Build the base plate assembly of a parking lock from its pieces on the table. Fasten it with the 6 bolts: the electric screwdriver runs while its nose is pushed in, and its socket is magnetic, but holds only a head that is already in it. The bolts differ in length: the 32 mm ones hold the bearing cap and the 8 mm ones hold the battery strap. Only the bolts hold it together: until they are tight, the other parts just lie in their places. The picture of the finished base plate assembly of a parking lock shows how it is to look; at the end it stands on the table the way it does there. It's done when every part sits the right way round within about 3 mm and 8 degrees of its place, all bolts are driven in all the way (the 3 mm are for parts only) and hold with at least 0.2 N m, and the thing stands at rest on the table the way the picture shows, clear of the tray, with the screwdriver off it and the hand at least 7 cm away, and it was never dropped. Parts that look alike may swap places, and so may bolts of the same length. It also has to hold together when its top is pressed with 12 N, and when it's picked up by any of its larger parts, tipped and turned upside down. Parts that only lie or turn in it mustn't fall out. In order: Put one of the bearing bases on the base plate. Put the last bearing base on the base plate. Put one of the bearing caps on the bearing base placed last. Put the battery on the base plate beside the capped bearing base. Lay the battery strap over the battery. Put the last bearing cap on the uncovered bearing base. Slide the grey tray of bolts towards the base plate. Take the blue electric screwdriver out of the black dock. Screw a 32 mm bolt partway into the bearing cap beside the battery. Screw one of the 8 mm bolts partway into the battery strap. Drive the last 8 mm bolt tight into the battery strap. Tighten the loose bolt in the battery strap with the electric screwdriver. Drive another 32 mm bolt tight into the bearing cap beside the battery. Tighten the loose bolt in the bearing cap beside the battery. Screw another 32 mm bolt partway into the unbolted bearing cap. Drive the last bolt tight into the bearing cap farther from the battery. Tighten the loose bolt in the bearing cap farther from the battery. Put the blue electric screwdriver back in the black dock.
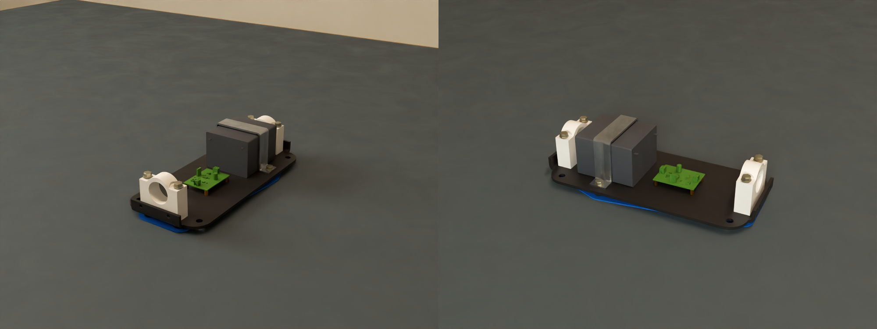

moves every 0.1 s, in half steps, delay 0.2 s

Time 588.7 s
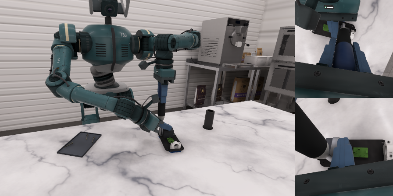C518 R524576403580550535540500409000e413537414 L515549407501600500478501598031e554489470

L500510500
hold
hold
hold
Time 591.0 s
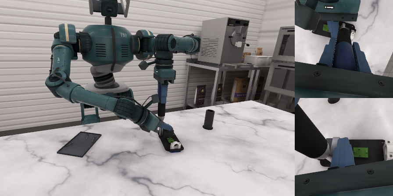C518 R524576403580550535540500409000e413537414 L515549407501600500478501598031e554494470

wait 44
R500504500 L500510500
R500508500 L500508500
R502508498 L500502500
R500508498 L500498500
L502492500
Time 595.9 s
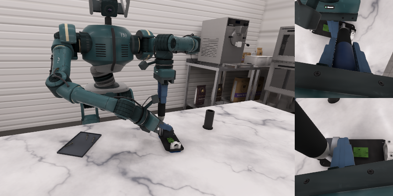C518 R524576403580549535540499409000e413538414 L515549407501600500478501598031e554494470

R498508500 L500484500
L500470500
R498506500 L500454502
R496498500 L500450500
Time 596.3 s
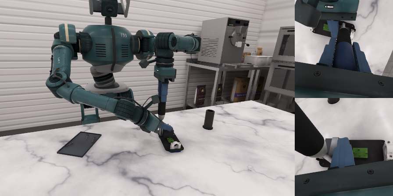C518 R525576403580549535540499409000e413538414 L515546407501600500478500598031e554494471

R492488497 L500454498
R484470494496498502500 L500466498
R471462493490494503514 L500478500
R452472493479490508500
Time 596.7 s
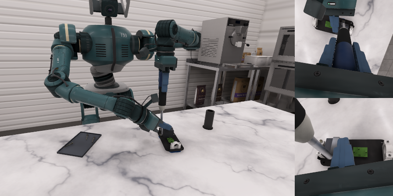C518 R523573402579550535541499409000e411536412 L515536407501600500478500598031e553489470

R432486495469482511500 L500496500500500502500
R414500497460474514500 L504498496499502508500
R402510498454468517500 L513496493498502516500
R398514498454464521500 L521496488497504530500
